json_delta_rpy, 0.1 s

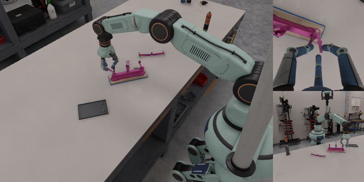R 664 34 86, 0 1 -100, 73 69 1, 28, tips 0 -24 147, 17 9 145, -20 12 146. Base. Camera -14 649 836, 42 -54 -73, -79 -61 -1

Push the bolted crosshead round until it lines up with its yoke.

{"arm": {"position": {"x": 0.1, "y": 2.2, "z": 0.2}, "rotation": {"roll": 0.0, "pitch": 0.0, "yaw": 2.4}, "grip": 0.17, "index": {"index_x": 1.5, "index_y": 1.2, "index_z": 0.1}}}
